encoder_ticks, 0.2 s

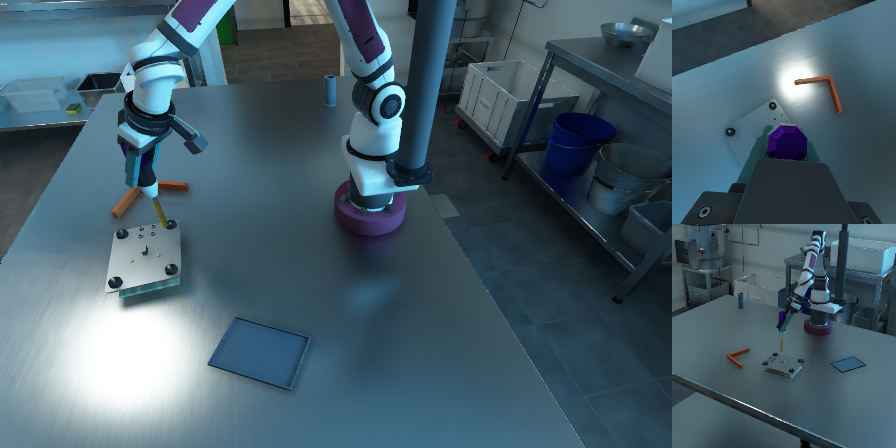R joints -16 20 109 -50 42 67, 456 32 196, 42 -28 -86, -54 -84 0, 33. Camera 218 646 588, -15 -72 -68, -98 20 0
1871,2277,3293,1475,2524,2807,33

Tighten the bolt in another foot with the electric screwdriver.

1795,2299,3248,1468,2586,2839,23
